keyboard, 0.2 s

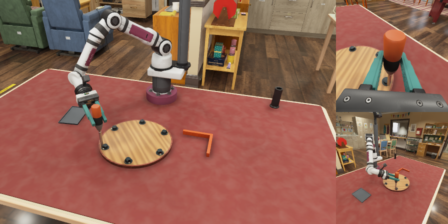R -257 575 828, 50 37 -78, -84 1 -54, 34. Camera 724, 1 54 84, 100 -1 0

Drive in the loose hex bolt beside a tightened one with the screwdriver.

> a2 r2 w1 k1 l1 x10
